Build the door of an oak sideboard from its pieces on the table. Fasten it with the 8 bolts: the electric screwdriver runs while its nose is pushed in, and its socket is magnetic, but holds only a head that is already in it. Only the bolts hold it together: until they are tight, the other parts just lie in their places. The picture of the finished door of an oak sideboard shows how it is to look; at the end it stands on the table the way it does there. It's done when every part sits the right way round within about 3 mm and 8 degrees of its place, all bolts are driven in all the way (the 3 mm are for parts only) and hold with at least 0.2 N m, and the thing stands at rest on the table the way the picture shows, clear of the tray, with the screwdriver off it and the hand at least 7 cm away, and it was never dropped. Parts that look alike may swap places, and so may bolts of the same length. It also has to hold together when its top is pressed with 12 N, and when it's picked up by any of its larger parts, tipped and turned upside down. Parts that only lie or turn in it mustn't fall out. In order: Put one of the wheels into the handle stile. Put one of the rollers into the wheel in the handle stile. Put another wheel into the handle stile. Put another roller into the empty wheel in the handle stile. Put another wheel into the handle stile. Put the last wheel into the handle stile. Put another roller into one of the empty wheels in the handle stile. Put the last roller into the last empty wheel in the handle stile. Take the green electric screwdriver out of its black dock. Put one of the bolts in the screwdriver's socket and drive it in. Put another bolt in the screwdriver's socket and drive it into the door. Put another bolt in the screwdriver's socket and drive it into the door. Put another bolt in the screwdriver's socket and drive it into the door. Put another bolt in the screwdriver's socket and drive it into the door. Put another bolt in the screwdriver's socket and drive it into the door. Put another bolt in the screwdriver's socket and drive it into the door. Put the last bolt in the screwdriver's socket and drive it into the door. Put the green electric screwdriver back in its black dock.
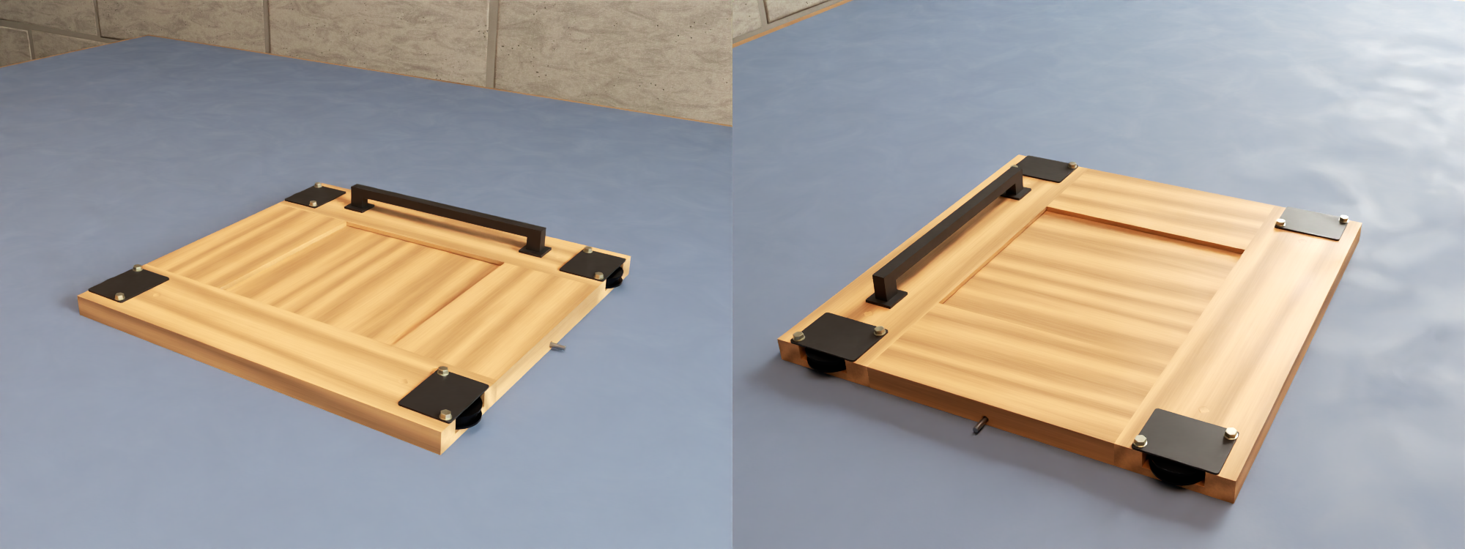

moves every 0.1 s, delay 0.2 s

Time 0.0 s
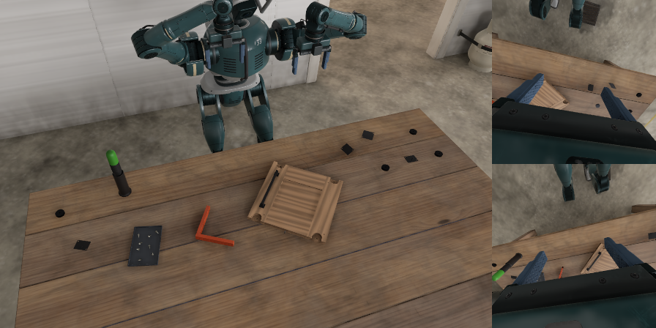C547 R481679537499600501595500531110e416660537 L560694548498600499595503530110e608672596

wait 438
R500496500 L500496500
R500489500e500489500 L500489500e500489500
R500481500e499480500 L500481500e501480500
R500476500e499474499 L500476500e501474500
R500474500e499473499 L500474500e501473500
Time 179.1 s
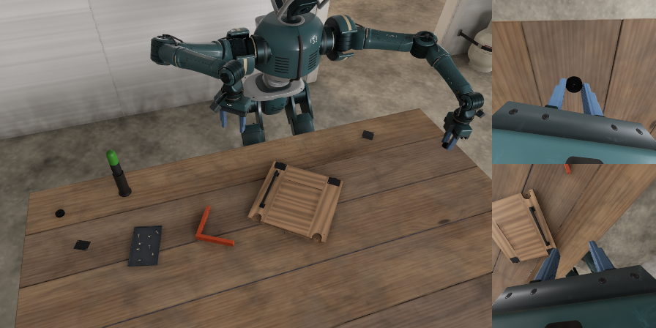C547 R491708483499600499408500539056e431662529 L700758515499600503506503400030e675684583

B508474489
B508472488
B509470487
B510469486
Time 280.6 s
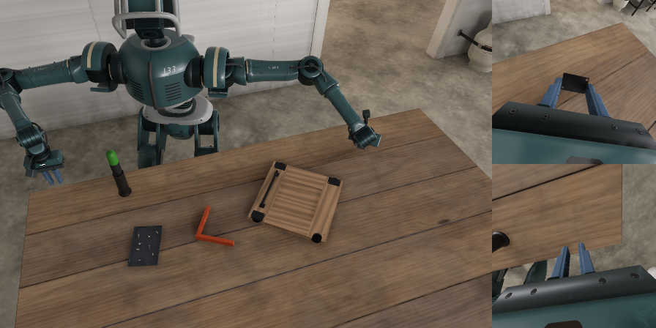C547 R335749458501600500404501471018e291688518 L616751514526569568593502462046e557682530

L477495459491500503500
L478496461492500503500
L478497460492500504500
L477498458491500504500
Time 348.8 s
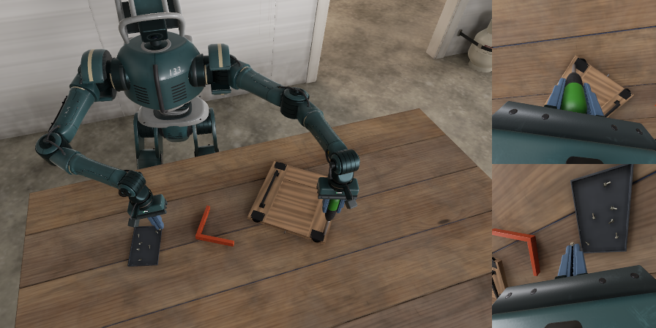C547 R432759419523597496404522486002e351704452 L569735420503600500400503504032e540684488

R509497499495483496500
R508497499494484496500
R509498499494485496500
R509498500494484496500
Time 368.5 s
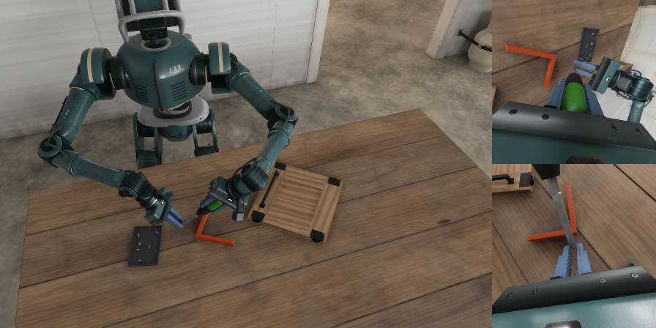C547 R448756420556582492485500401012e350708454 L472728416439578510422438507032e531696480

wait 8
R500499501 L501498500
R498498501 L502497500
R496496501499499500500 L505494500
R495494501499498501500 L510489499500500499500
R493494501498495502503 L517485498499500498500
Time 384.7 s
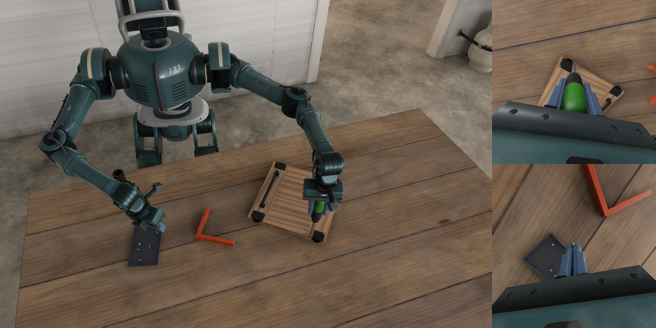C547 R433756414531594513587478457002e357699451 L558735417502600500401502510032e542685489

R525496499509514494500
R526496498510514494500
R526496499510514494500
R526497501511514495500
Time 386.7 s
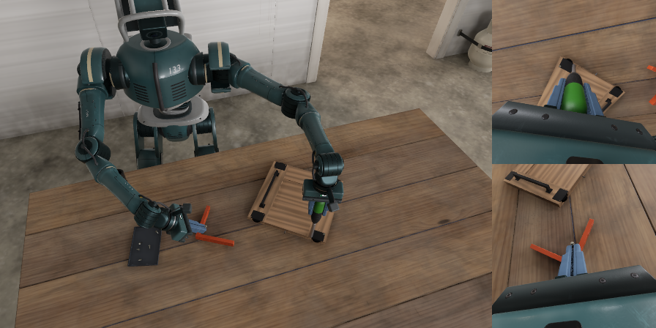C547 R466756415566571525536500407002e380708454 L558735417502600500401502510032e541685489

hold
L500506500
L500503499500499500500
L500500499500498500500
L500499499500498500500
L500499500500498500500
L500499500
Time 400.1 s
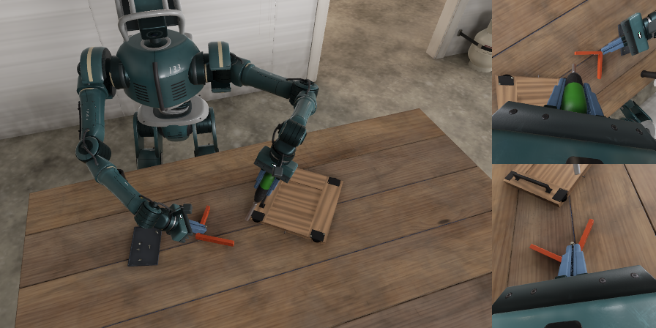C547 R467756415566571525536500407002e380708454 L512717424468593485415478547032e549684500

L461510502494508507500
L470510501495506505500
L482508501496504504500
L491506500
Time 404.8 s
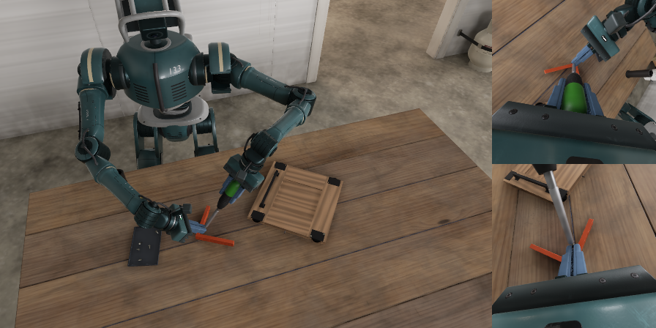C547 R466756415565571525536500407002e380708453 L487725422453585479426475563032e548691499

hold
hold
hold
hold
hold
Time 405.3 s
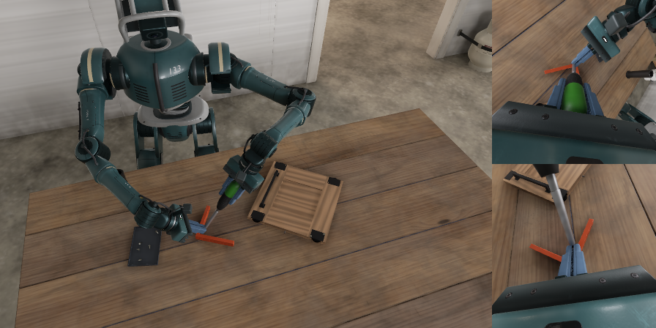C547 R466756415565571525536500407002e380708453 L487726422453585479426475563032e547691498

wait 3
R500500500501500500514
R500500500501500500510
hold
L500499500
hold
hold
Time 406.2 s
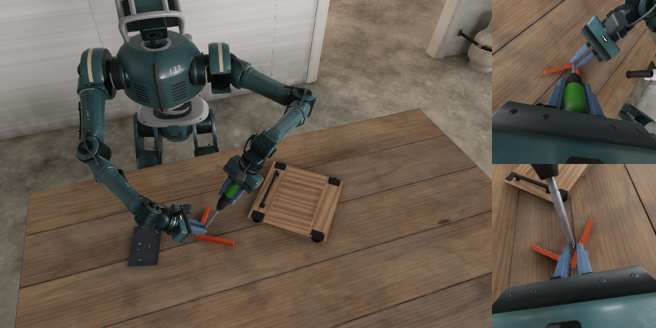C547 R467756415565571526536501407012e380708454 L487726422453585479426475563032e547691498

hold
hold
hold
hold
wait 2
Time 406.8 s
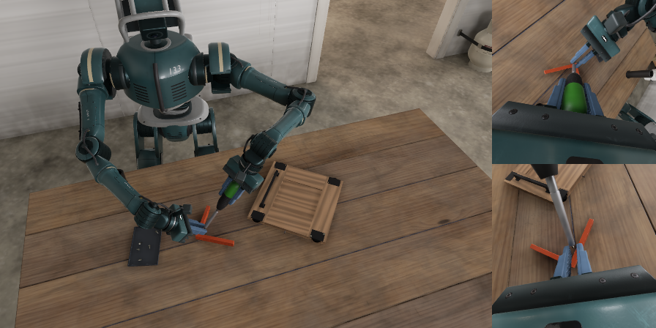C547 R466756415565571526536501407012e380708454 L487726422452585479426475563032e547691498

hold
hold
hold
hold
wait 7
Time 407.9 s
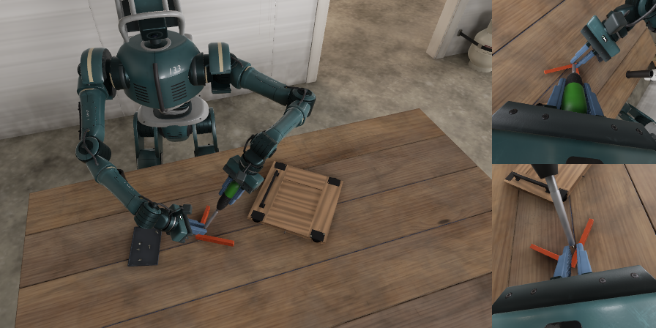C547 R466756415565571526536501407012e380708454 L487726422453585479426475563032e547691498

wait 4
R499499500 L500497501
R498497499 L501495502
R496495498 L503492502
R496495498 L505491501
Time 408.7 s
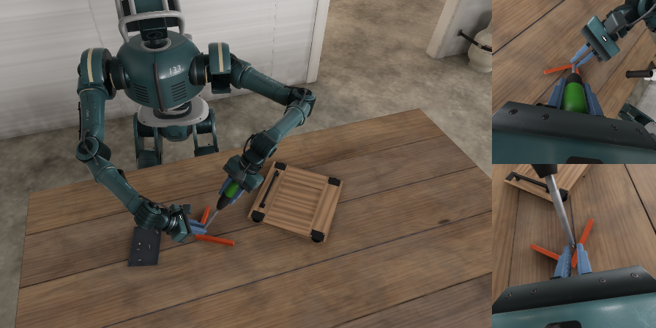C547 R466756415565571526536501407012e380708454 L487725422453585479427475563032e547691498

R497496498 L505491501
R498497499 L504493501
L504495501
L503496500
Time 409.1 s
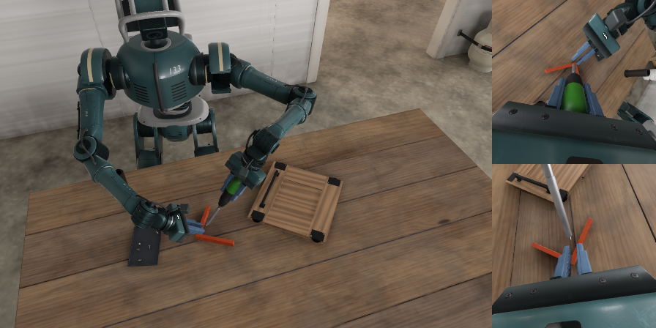C547 R465754414565571526536501407012e379707453 L489722423452585479427475563032e548690499

L501498500
hold
hold
hold
hold
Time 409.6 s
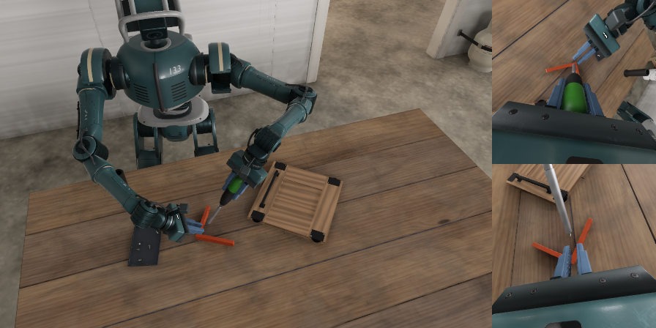C547 R465754414565571526536501407012e379707453 L490721423452585479426475563032e548689499

B500500503
B500498514
B500495529
B500493545
B500492556
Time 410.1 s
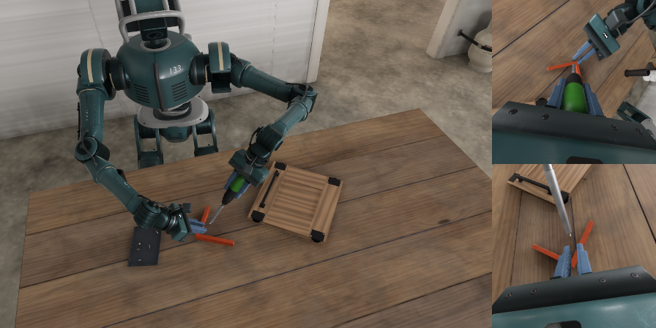C547 R468754415565571528539501408012e380707452 L492721425453585478425475561032e548690501

B501491564
B501490568
B501490566
B500490562
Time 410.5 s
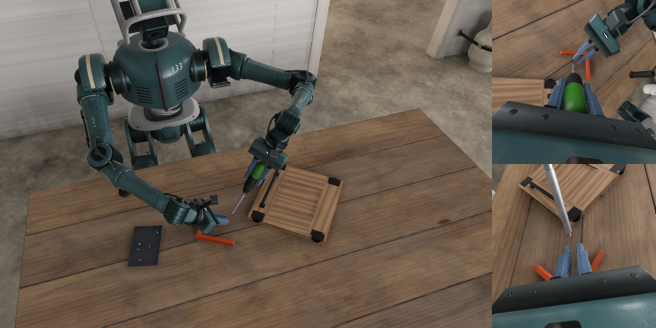C547 R486754425559571539555501416012e392707446 L509721438458585470415475546032e551690522

B500492552
B500494540
B500497525
hold
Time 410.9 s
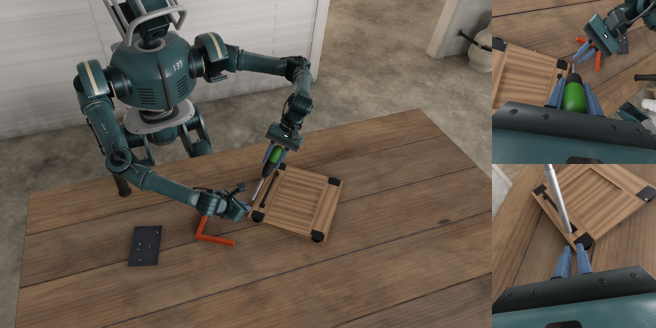C547 R503754437551571549569501427012e407707441 L522721455464585462408475531032e548690545

hold
L500499500
hold
hold
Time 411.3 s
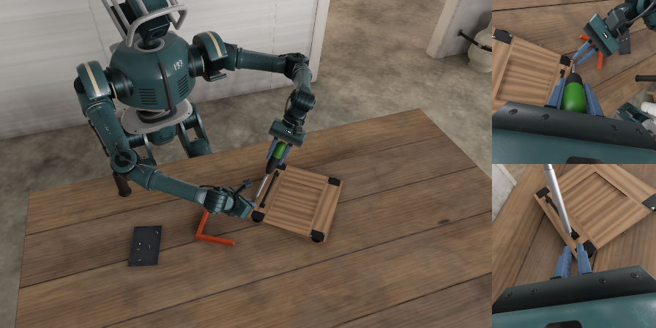C547 R505754439549571550571501429012e411707440 L524721457465585462407475528032e547690551

hold
hold
hold
hold
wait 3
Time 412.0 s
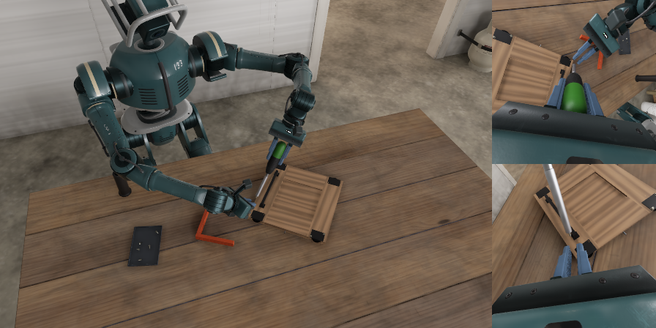C547 R505754439549571550571501429012e411707440 L524721457465585462407475528032e547689551

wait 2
R498498499499499500503 L500500499501500499500
R494495498498498500500 L499500497502500498500
R487492495495497501495 L498501493504500496500
R479490491492495501500 L497502489507500493500
R470490488490492501500 L496504485510500490500
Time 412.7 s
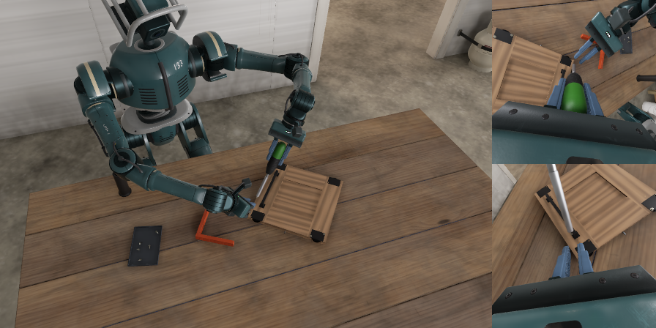C547 R503752439548572549572499431015e408706438 L524722457467587464407476527032e547689547

R462491485488490502500 L495506482511500488500
R457495483487489503500 L493509480512500487500
R455501481487489503500 L492511480512500487500
R454503480488488503500 L492512482512500488500
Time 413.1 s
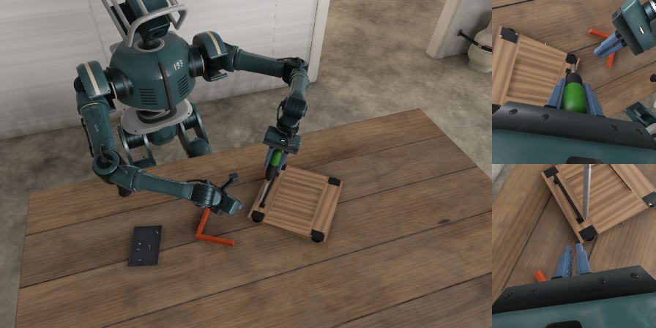C547 R489748433541581542580490441010e395702431 L523724450482596478404487525032e543685531

R453504480488488504500 L493511485510500489500
R454503480488488504500 L494509488508500492500
R454504481489487504500 L496506492505500495500
R455507482489487505500 L498503496502500497500
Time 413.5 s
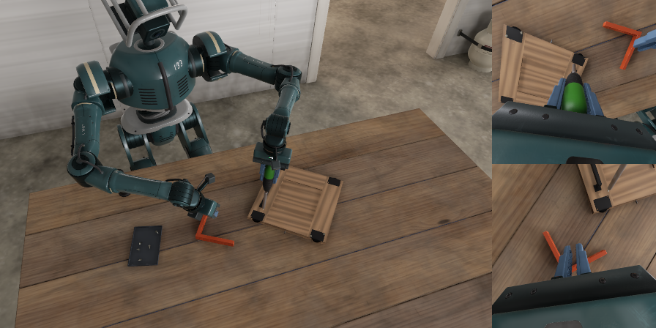C547 R468750423530590531590484459010e379698427 L520729442499600496403500524032e534683515

R456509481489487505500 L499501499
R456510481489487506500
R454510482490487506500 L500499500500500500500
R455511483491486506500
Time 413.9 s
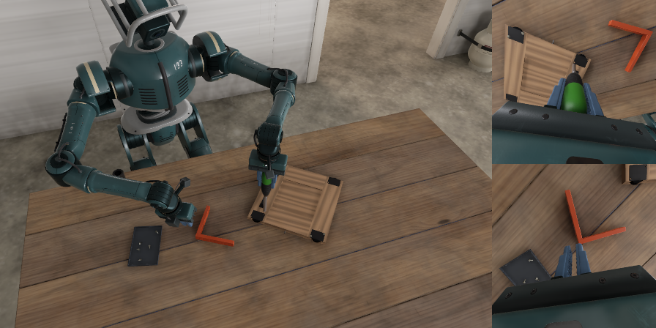C547 R451752416521595522596484478010e370697426 L519730441503600499403503524032e533683513

R457515484491486507500
R463517486491488507500
R469518488493490506500
R477515491495492505500
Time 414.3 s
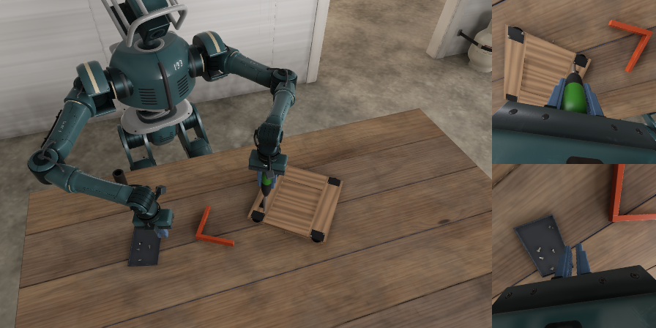C547 R431757408508599510600492500010e358696427 L519730441503600499403503524032e533683513

R486512494497494504500
R493507497498497502500
hold
hold
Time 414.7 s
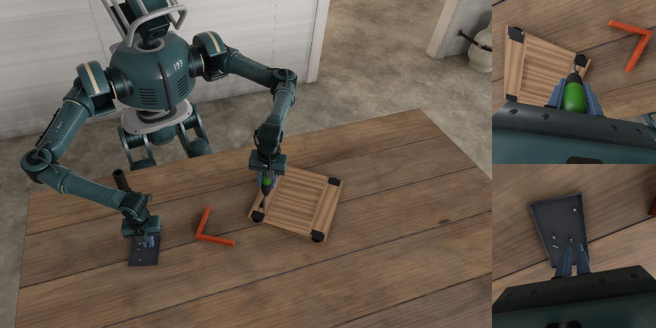C547 R421764403500600502599500513010e353696428 L519730441503600499403503524032e533683513

hold
hold
hold
hold
hold
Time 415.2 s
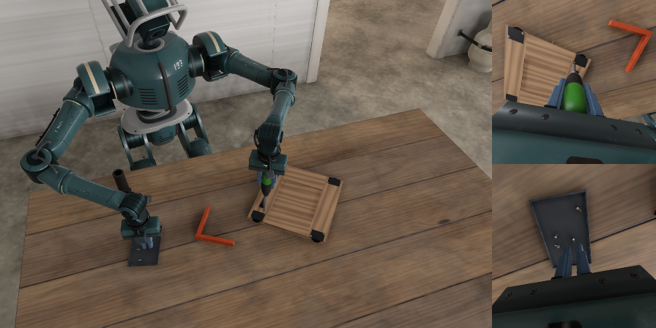C547 R420765403499600501599500514010e353696428 L519730441503600499403503524032e533683513

hold
hold
hold
hold
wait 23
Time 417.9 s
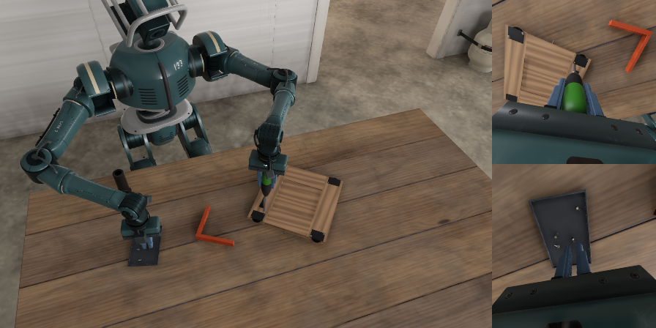C547 R420765403499600501599500514010e353696428 L519730441503600499403503524032e533683513

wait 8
R500500500500499500500
R500502500 L499500499
R500505500500498500500 L499501497
R499509500500497500500 L499502496
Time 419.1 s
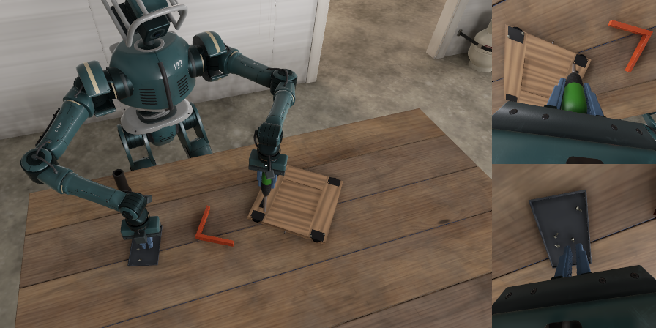C547 R420765403499600501599500515010e353696428 L519730441503600499403503524032e533683513

R499511499500496500500 L500503497
R499509500500497500500 L500503498
R500507500 L500502499
R500505500 L500501500
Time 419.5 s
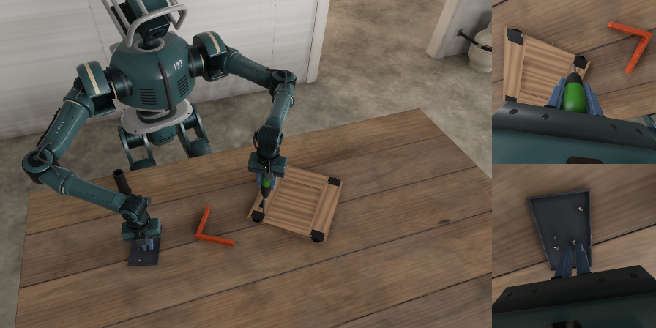C547 R420768403499600501598500519010e353698429 L519732439503600499403503524032e532683512

R500503501 L499501500
R500502500 L500502500
L500503500
hold
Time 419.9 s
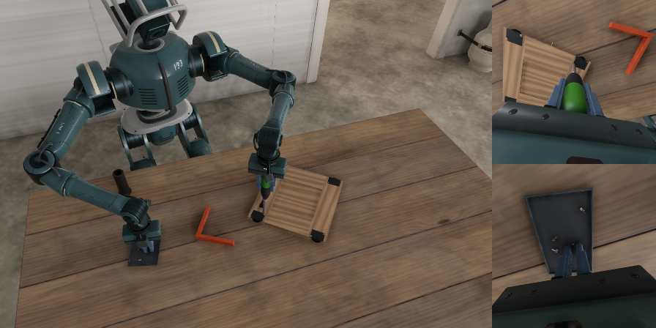C547 R420770403499600501598500520010e353699429 L519733439503600499403503523032e532683512

R500500500500499500490 L500504501
hold
L500503500
hold
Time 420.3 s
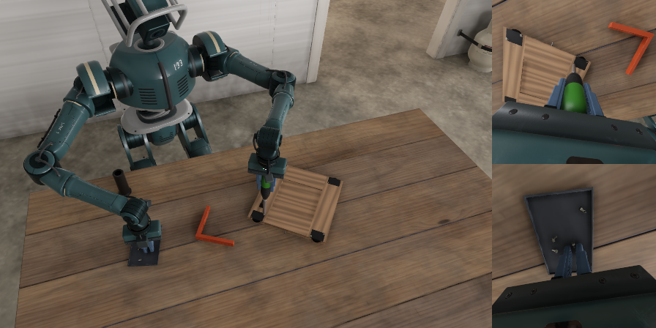C547 R420771403499600501598500520007e353699429 L518733439503600499403503524032e532684512

hold
hold
hold
hold
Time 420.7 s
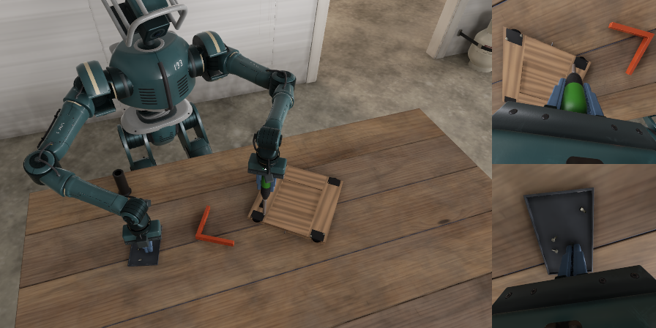C547 R420771403499600501598500521002e353699429 L518733439503600499403503523032e532684512

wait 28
L500502501
L500501501
L500499500
L500498500
L500497500
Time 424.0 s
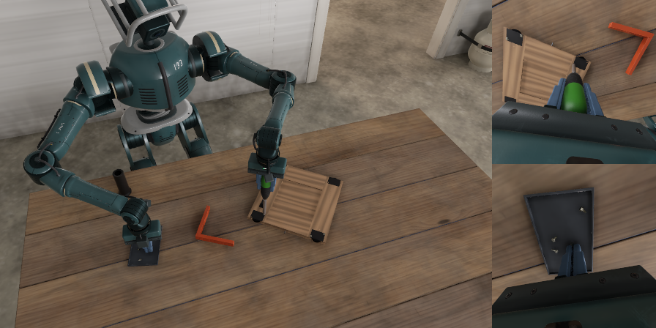C547 R420771403499600501598500521002e353699429 L518733439503600499403503523032e532684512

hold
L500500499
L500502499
L500503500
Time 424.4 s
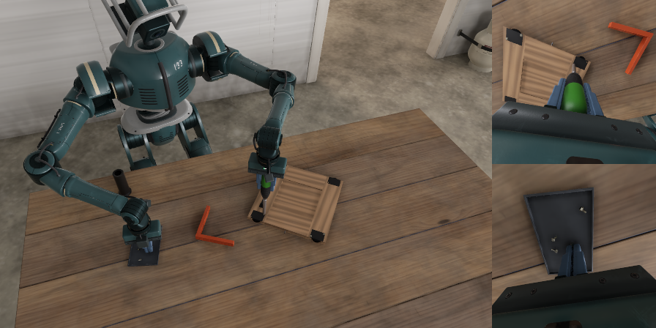C547 R420771403499600501598500521002e353699429 L518732439503600499403503524032e532683512

L500503500
L500504500
hold
hold
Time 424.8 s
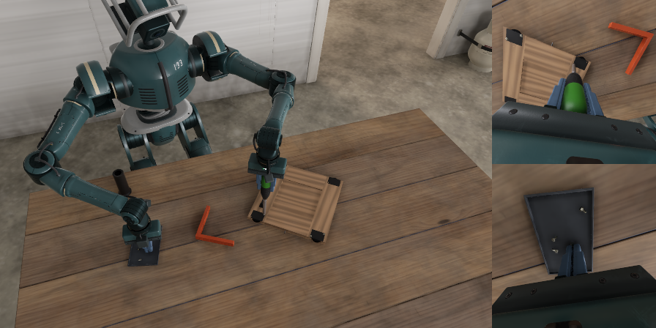C547 R420771403499600501598500521002e353699429 L518733439503600499403503524032e532683512

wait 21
L500502501
L500500501
L500498501
hold
hold
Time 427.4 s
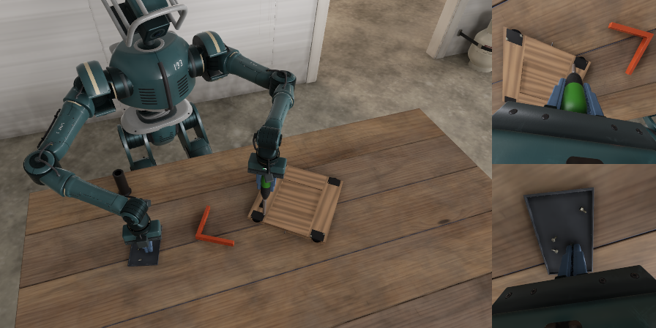C547 R420771403499600501598500521002e353699429 L518733439503600499403503524032e532683512

L501499499
L501501499
L500502500
L500502500
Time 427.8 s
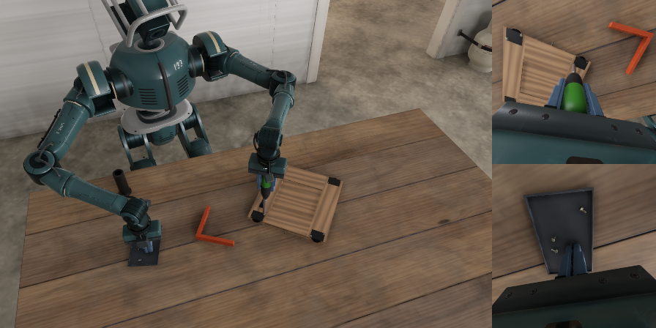C547 R420771403499600501598500521002e353699429 L519733439503600499403503524032e532683512

hold
L500500500
hold
hold
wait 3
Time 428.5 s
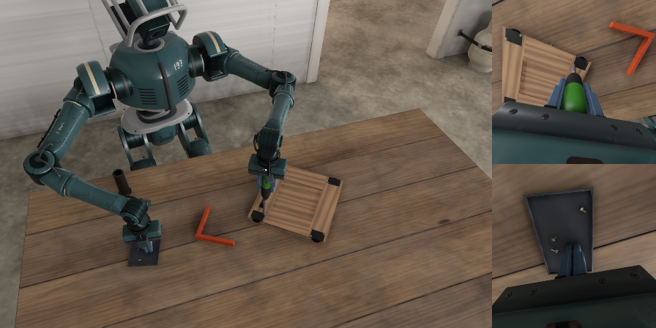C547 R420771403499600501598500521002e353699429 L519734439503600499403503524032e532684512

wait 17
L499500502
L498500504
hold
L499501501
R500498500 L500502499
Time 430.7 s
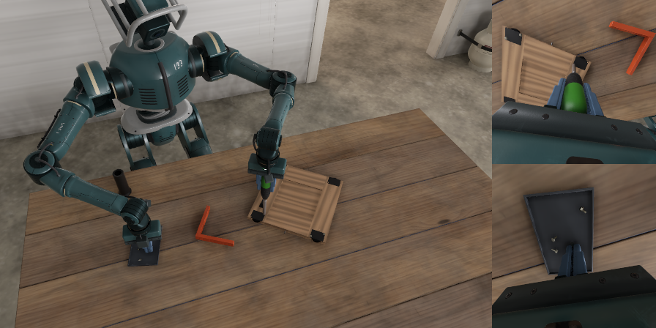C547 R420771403499600501598500521002e353699429 L518734440503600498403504523032e533684513

R501495500500501500500 L500504498
R502490500501502499500e500493499 L500506498
R504487501502503499500 L500507500
R508485502505505498500 L501507500
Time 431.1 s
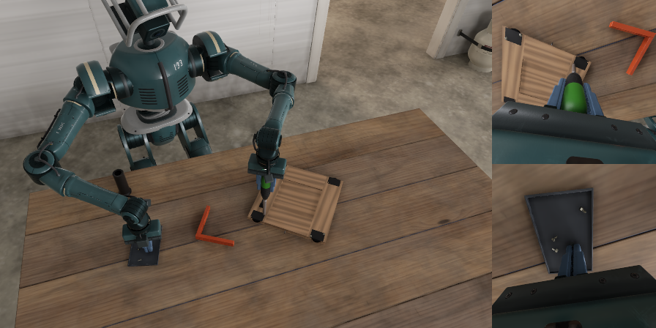C547 R420770403499600501598500520002e353699429 L518734439503600499403503523032e532684512

R512484504507507497500 L501507500
R516485505509510496500
R520488506511511495500 L500506500
R521491506512512496500
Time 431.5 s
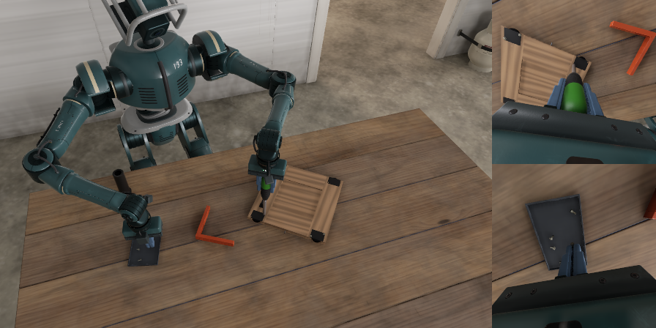C547 R423763404503600508599496513002e355696428 L519735439503600499403503524032e532684512

R522492506512512496500
R523493506512511496500
R523493506512511497500 L500506500
R523494506512512498500
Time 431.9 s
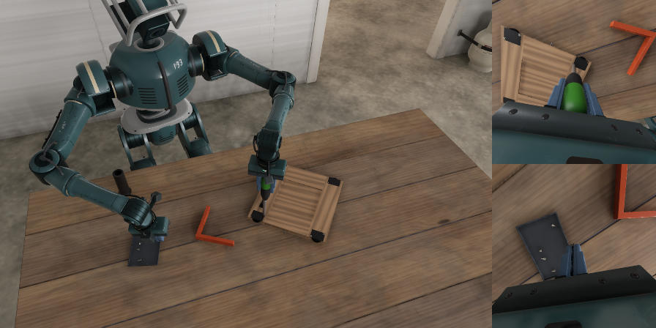C547 R434758407513596525599488491002e362698427 L519735439503600499403503524032e532684512

R523494506513512498500 L501506500
R523495507513511498500
R524496508513510499500
R524498508513510499500 L500506500
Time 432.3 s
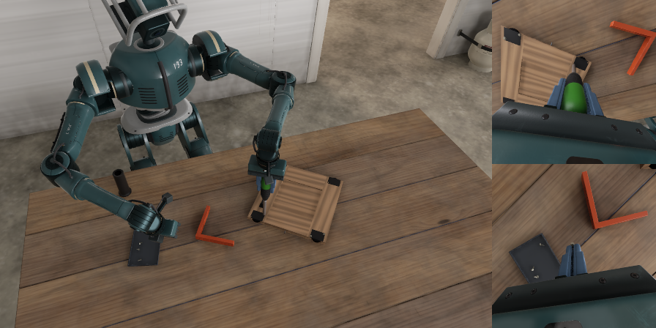C547 R442756410521590539596489474002e368699427 L519735439503600499403503524032e532684512

R522500506513510499500 L501507500
R518502506512509500500
R515503506510507500500 L501507500
R511502504507505500500 L500507500
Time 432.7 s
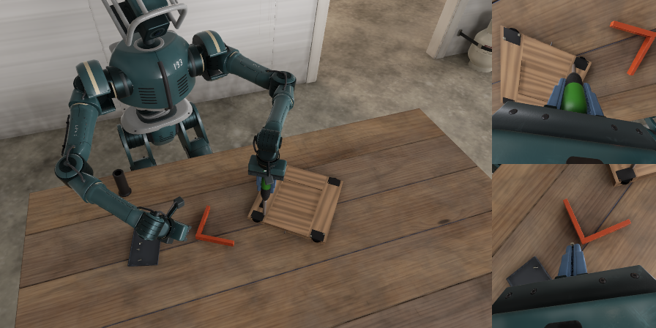C547 R452754414530580552590494457002e377702428 L519735439503600499403503524032e532684512

R506502503504503500500 L500508499
hold
R501501500
hold
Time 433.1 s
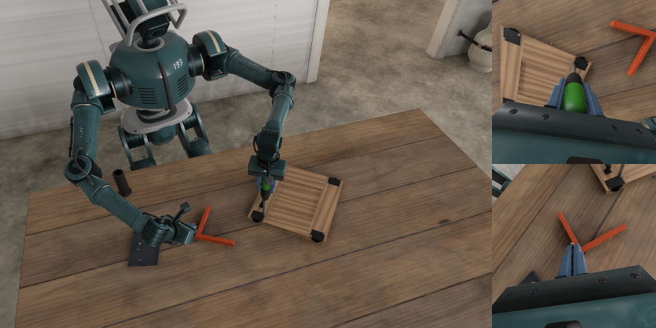C547 R457755416534574558587500450002e381705429 L519735439503600499403503524032e532685512

hold
hold
hold
R501500499501500500500
